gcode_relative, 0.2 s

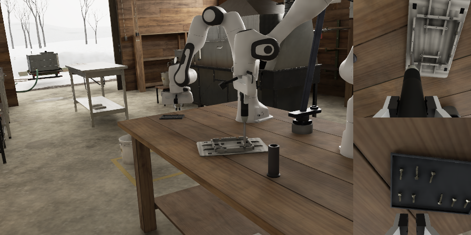R 341 -715 53, 0 2 -100, 85 -53 -1, 10. L 416 72 236, 3 -1 -100, -34 -94 0, 32. Camera 1281 1202 523, -42 -87 -24, -89 45 -6

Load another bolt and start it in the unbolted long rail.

T1 G91 G1 X-1.3 Y-2.8 Z-9.7 A-0.7 B0.0 C-0.2 S9.9
T2 G91 G1 X-0.4 Y-0.1 Z-3.1 A0.0 B0.0 C0.0 S0.3
